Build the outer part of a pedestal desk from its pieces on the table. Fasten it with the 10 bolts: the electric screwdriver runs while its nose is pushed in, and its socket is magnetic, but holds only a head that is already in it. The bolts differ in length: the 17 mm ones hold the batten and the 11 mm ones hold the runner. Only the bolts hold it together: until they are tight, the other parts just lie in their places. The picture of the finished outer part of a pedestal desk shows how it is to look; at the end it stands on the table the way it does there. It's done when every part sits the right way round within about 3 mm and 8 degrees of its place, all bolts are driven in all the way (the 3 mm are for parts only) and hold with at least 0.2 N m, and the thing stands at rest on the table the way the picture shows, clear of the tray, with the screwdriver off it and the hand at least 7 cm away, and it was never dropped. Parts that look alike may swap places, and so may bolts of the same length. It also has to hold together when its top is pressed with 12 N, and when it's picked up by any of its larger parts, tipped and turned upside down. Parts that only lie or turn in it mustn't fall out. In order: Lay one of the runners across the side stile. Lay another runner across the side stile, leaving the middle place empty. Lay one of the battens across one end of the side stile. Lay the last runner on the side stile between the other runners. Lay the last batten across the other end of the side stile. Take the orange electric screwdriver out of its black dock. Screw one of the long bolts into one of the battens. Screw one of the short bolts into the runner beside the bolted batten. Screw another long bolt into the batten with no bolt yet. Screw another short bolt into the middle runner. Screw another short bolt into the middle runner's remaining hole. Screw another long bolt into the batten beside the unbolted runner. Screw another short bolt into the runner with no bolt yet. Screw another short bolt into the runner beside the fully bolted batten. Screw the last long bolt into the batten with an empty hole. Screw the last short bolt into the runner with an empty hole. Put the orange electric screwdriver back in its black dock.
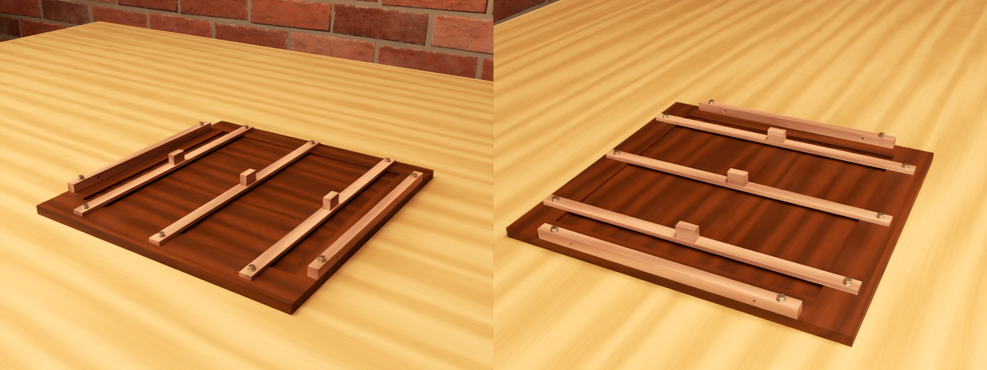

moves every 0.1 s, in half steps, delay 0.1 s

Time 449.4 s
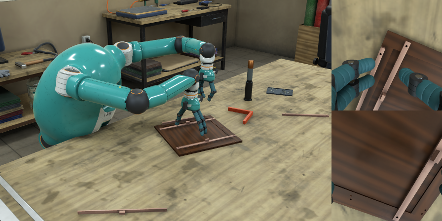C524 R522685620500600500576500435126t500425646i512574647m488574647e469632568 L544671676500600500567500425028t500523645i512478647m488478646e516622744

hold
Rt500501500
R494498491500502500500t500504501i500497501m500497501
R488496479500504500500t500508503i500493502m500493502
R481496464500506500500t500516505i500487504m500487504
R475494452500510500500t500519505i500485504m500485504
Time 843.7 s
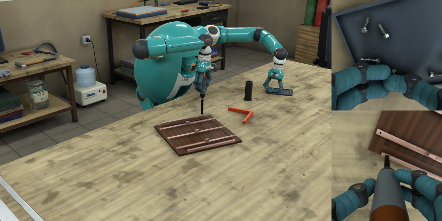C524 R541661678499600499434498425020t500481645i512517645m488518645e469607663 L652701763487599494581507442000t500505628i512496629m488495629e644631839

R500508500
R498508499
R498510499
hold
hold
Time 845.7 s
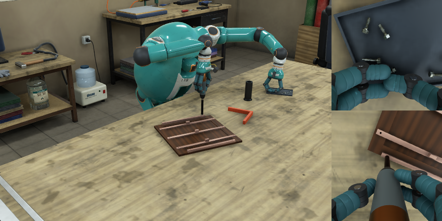C524 R541662678499600499434498425020t500481644i512517645m488519645e470615661 L652700763487599494581507442000t500505629i512496630m488495629e644632839

R498510499 L490454483492514504500
L482454470484530508500i500501500e501484496
L475460460477544511500t500499500
R500510500 L470468453472550512500
R500512500 L468474449471554513500m500501500
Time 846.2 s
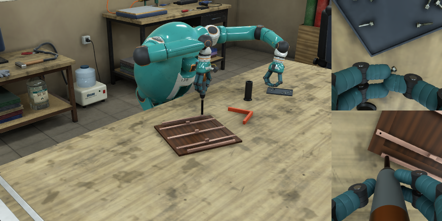C524 R541662678499600498434498425020t500481644i512517645m488519645e470614661 L647689755477596484563502422000t500505629i512496630m488495630e644628838

L467476447467554511500
L464478444466552510500
L461480445463550507500
L460480446461550506500
R497510500 L460478449458548507500
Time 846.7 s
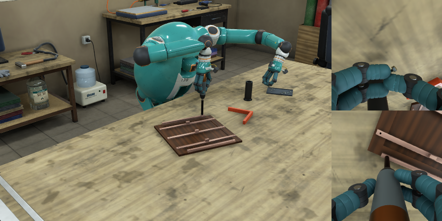C524 R541662678499600499434498425020t500481644i512517645m488519645e470614661 L637683742459587472523480405000t500505629i512496630m488495630e645634831

L460476449456546505500
L464478451454544502500
R500510500 L465482450453544500500
Rt500521491 L464488447452542502500
L462490443450538501500
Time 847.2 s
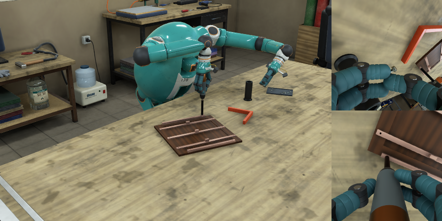C524 R541663678499600498434498425020t500481644i512517645m488519645e469615661 L625676727439569460481439423000t500505629i512496630m488495630e644643823

L462492440447536498500
L462494440445534497500
R497510500 L463498441444530496500
L462500443442526495500
L462502443442524495500
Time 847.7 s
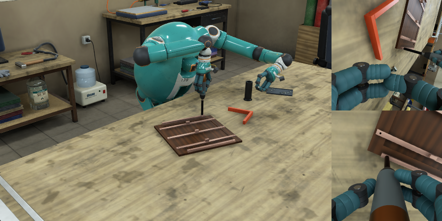C524 R541663678499600498434498425020t500481644i512517645m488519645e469615661 L615674710426547452462412472000t500505629i512496630m488495630e640656811

R500510500 L462500440440522494500
L460500439440520494500
L462500443441516492500
L469498450447514494500
L476498458459512495500
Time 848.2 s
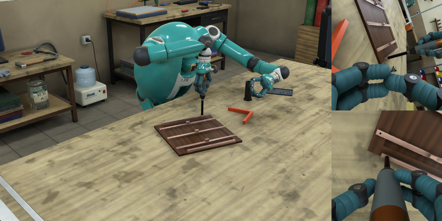C524 R541663678499600499434498425020t500481644i512517645m488519645e470615661 L604673695418523447457415529000t500505629i512496630m488495630e630669797

L484498471472506497500
R497510500 L492502484484502498500
L497502493491502499500
hold
R500510500
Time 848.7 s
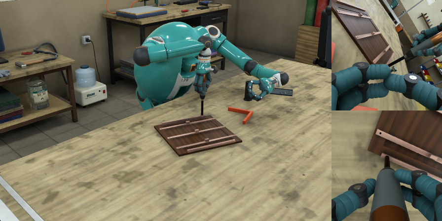C524 R541663678499600498434498425020t500481644i512517645m488519645e469615661 L601672689416514448458423548000t500505629i512496630m488495630e625671790

hold
Rm500483494 L500500500
hold
hold
R497510500
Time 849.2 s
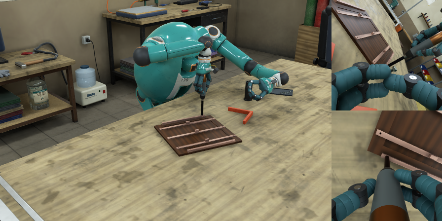C524 R541663678499600499434498425020t500481644i512517645m488519645e470615661 L601672689416514448458423548000t500505629i512496630m488495630e625671790

hold
hold
R500510500
hold
hold
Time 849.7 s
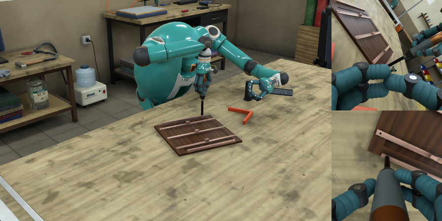C524 R541663678499600498434498425020t500481644i512517645m488519645e469615661 L601672689416514448458423548000t500505629i512496630m488495630e625671790

Ri500486495
hold
hold
hold
hold
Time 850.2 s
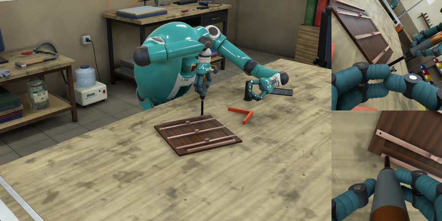C524 R541664678499600499434498425020t500481644i512517645m488519645e470615661 L601672689416514448458423548000t500505629i512496630m488495630e625671790

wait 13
Rt500520491
hold
hold
hold
hold
hold
R497510498503500500500t500519492i500486495m500484494
R493506493507500497500t500517493i500487496m500485495
R490504483514500495500i500488496
R486504472521500491500t500516494i500489496m500486495
R481506464529500487500
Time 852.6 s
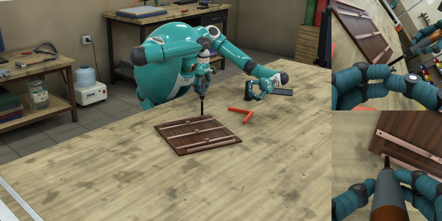C524 R540663675502600505434506425020t500481644i512517645m488519645e466615661 L601672690416514448458423548000t500505629i512496630m488495630e625671790

R479512458535500483500t500515494
R477518456535500483500
R478520459533500482500m500487495
R480520463532500483500i500490497m500487496
R484512471525500486500
